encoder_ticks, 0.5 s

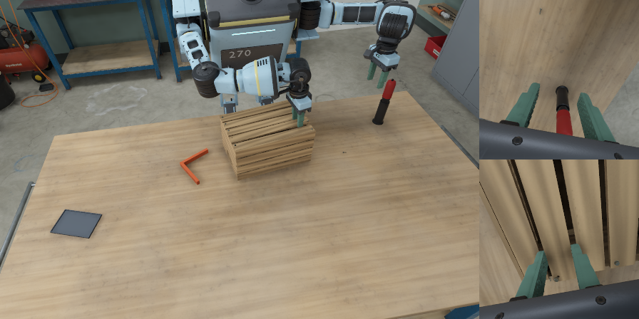R joints 106 -4 -81 79 80 -94 162, 460 112 174, 0 7 -100, -99 -17 -1, 33. L joints 111 80 -71 117 96 -104 -44, 399 420 266, 0 0 -100, -99 -16 0, 52. Torso joints 421. Base. Camera 1331 -203 931, -68 7 -73, 15 99 -4
3254,2003,1128,2947,2955,983,3891,33,3315,2961,1237,3374,3144,868,1547,52,421,0,0,2048

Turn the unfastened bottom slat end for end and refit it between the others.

3253,2004,1129,2948,2955,984,3891,24,3315,2962,1237,3375,3144,869,1547,52,421,0,0,2048
